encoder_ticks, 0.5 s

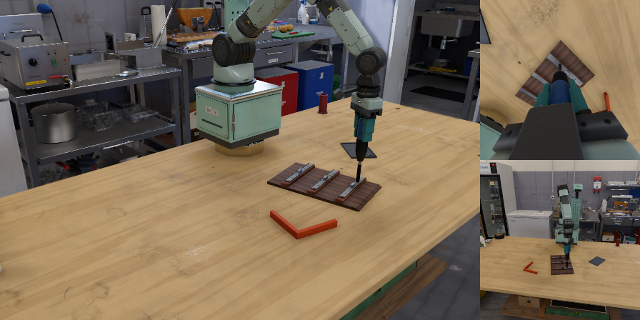R joints 1 43 13 98 -13 41 -47, 505 51 180, 0 1 -100, 92 -40 0, 36. Camera 1220 -1065 647, -69 60 -40, 66 75 0
2055,2535,2202,3158,1898,2515,1512,36

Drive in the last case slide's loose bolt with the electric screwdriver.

2059,2538,2204,3153,1903,2528,1510,0
